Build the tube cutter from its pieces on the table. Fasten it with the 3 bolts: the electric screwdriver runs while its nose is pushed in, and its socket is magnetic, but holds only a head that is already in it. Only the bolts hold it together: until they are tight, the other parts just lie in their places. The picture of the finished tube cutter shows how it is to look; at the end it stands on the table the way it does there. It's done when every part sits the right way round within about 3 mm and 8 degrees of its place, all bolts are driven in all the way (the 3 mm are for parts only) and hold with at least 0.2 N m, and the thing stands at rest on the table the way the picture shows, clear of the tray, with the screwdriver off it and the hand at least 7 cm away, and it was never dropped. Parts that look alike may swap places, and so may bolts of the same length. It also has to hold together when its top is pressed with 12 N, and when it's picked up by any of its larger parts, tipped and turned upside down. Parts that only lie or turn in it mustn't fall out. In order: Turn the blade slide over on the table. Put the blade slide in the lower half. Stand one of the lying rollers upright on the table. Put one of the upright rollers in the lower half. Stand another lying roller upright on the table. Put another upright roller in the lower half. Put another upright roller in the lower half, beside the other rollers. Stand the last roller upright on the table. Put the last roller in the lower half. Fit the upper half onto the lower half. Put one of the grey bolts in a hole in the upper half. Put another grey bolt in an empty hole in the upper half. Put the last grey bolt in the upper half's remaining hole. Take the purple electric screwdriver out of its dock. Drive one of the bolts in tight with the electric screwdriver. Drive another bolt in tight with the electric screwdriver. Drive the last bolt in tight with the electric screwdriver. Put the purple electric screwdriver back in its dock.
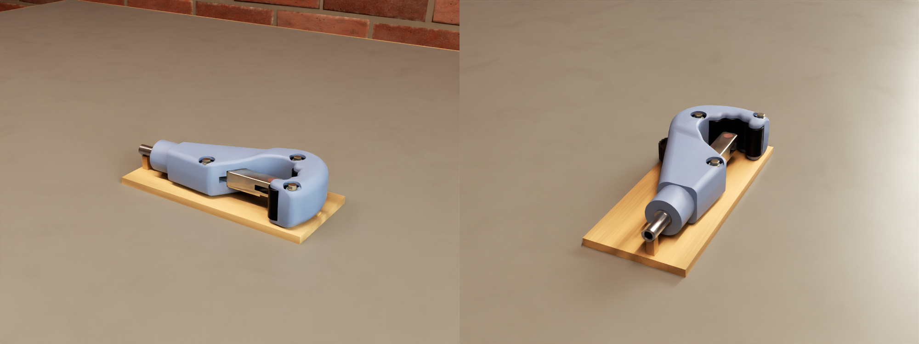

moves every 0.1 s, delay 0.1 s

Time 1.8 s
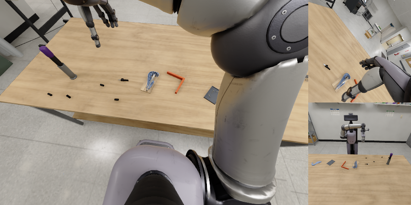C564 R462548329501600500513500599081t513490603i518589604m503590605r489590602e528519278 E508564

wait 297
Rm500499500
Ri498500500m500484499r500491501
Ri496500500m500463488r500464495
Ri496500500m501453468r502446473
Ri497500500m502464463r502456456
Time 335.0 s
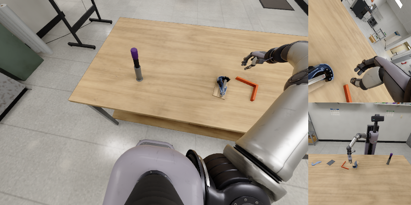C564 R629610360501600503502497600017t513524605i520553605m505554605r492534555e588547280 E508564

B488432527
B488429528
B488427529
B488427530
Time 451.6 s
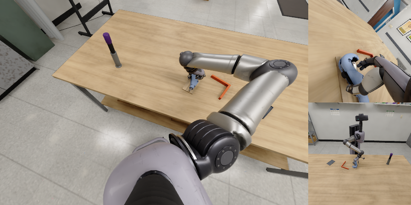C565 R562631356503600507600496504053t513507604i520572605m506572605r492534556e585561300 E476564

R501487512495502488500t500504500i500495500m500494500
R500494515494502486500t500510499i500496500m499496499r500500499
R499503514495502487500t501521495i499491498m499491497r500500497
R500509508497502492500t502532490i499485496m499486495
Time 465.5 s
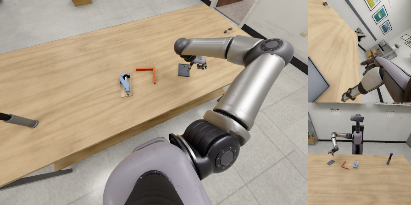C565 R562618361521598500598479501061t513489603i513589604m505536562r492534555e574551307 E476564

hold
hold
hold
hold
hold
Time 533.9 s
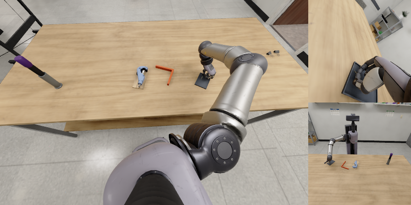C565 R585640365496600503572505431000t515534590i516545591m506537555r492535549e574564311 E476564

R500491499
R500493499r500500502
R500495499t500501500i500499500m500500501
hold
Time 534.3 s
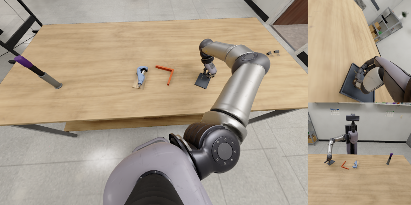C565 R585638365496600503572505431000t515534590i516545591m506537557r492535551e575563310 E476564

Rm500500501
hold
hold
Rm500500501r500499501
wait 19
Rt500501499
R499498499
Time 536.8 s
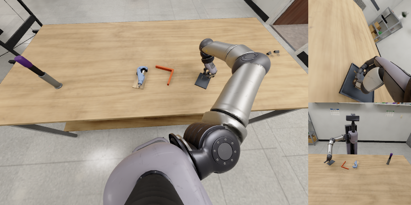C565 R586638365496600503572505431000t515534590i516545591m506536558r492534552e575563310 E476564

R498496500500499500500
R495494500500496501500
R492491500499494501500
R488490500499490501500
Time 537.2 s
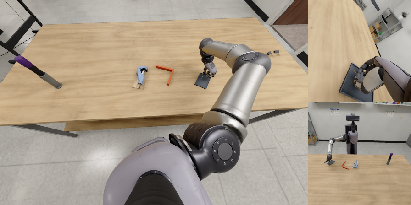C565 R585636365495600503574505433000t515534590i516545591m506536558r492534552e575562310 E476564

R485488500498487501500
R482488501498485501500
R480488502497484501500
R480488503497483501500
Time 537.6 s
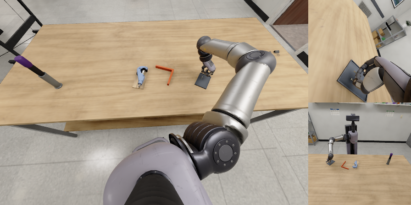C565 R579633365494600500583505445000t515534590i516545591m506536558r492534552e575560309 E476564

R480489503497483501500
R480489503498484501500
R480489502498485501500
R480489502497484501500
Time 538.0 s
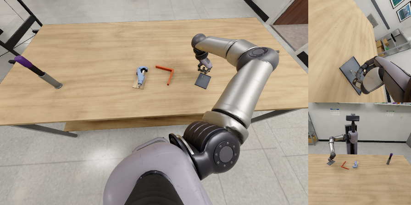C565 R572629366493600495593504464000t515534590i516545591m506536558r492534552e574557309 E476564

R479489502497484501500
R479491502497483501500
R479491502497483501500
R479494502497483500500
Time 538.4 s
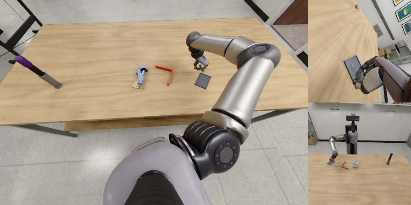C565 R566626366494599490598504481000t515534590i516545591m506536558r492534552e573555310 E476564

R479496502497484500500
R479498502497484500500
R479499503497483500500
R479499503498483500500
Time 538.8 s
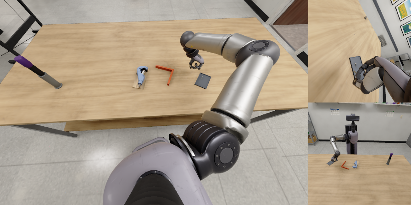C565 R558624367497599485600504504000t515534590i516545591m506536558r492534552e570553311 E476564

R478499503498483499500
R478499503498483499500
R478500502497483499500
R479500502497483499500
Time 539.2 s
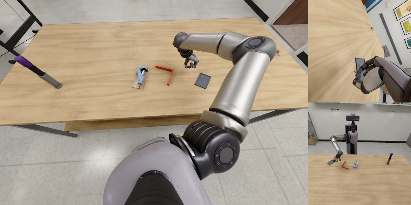C565 R552625368501598482597503522000t515534590i516545591m506536558r492534552e567552313 E476564

R479500502497483499500
R479499503498483499500
R479499502498483499500
R479499502498484499500
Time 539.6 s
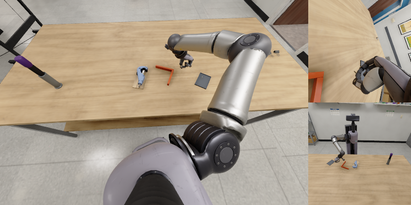C565 R544625369507597479590503544000t515534590i516545591m506536558r492534552e564551314 E476564

R479499502498483498500
R478499502498483498500
R477499502498483498500
R478499501498484498500
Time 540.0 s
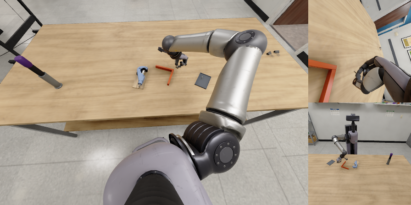C565 R538625370513597478580503559000t515534590i516545591m506536558r492534552e560549315 E476564

R479499501498484498500
R480499501498484498500
R480499502498484498500
R480498502498484498500
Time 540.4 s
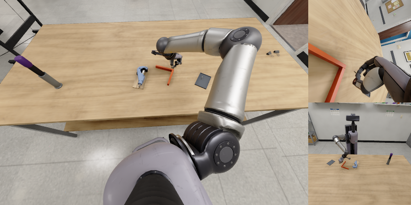C565 R531625371520596479567503574000t515534590i516545591m506536558r492534552e557548316 E476564

R479498501499484498500
R479498501499483498500
R479499502499483497500
R479499502499483497500
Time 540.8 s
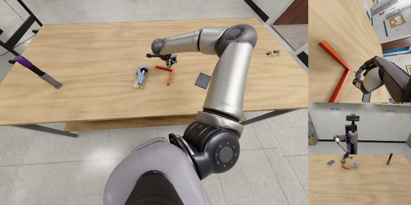C565 R523624372527595482549502587000t515534590i516545591m506536558r492534552e553547317 E476564

R479500501499483497500
R480500500499483497500
R480500500499483497500
R479499501500483497500
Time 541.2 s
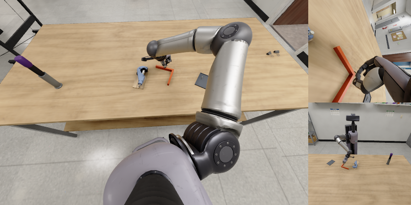C565 R518624373533593486533502595000t515534590i516545591m506536558r492534552e550547318 E476564

R478499502500483498500
R478499502500484498500
R479499502500484497500
R479499501500483497500
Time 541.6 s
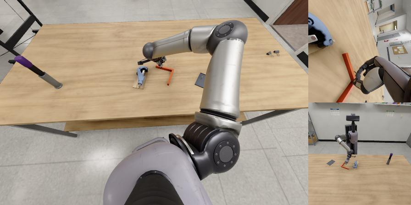C565 R510624374538592493513502599000t515534590i516545591m506536558r492534552e547546318 E476564

R479499501501483497500
R479500501501483497500
R479500502501483497500
R479500501500483497500
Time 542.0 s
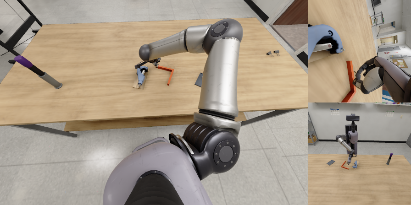C565 R503624375543590502492501600000t515534590i516545591m506536558r492534552e543546319 E476564

R479499501501483498500
R479500500501483498500
R479500499501484498500
R480500499501484497500
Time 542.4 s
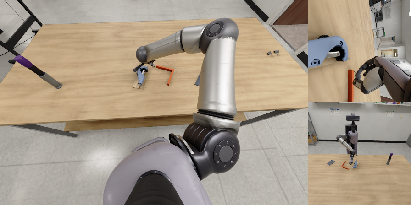C565 R495625376544589513469501595000t515534590i516545591m506536558r492534552e541545319 E476564

R480499499502485497500
R480500500502484498500e496503502
R480501501502484498500
R481501501502483498500
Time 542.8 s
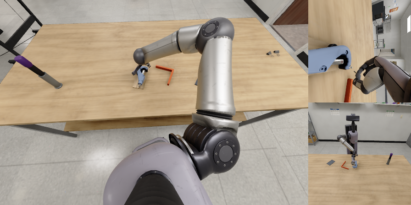C565 R489625377543587522454501589000t515534590i516545591m506536558r492534552e539546320 E476564

R481501501502483498500
R481501500502484498500
R481501500502484498500
R483503500502486498500
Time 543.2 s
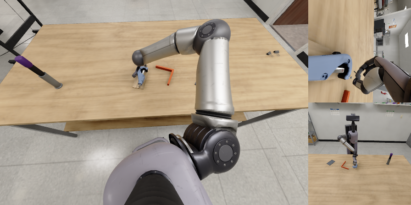C565 R483626378540586532437500578000t515534590i516545591m506536558r492534552e537547320 E476564

R487505500502489499500
R491506500501493499500
R494504499500496500500
R497502499500498500500
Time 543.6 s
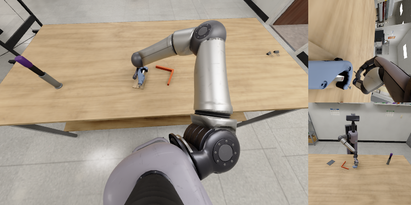C565 R478628379537584539428500569000t515534590i516545591m506536558r492534552e536548320 E476564

hold
hold
hold
hold
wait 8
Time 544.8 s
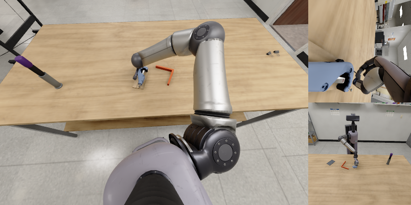C565 R478628379537585539427500568000t515534590i516545591m506536558r492534552e536548320 E476564

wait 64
Rt499501500
hold
hold
Ri500498499
hold
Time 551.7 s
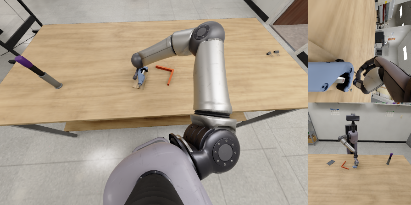C565 R478628379537585539427500568000t514534590i516545591m506536558r492534552e536548320 E476564

R499499499
R498500499
R497501498
R497502498
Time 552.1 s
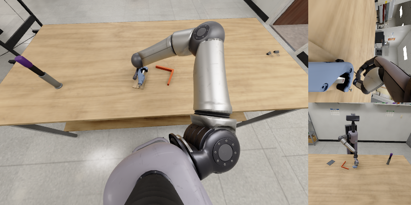C565 R478628378537585539427500568000t514534590i516545591m506536558r492534552e535548320 E476564

R497503497
R498503497
R499503497
R500502499
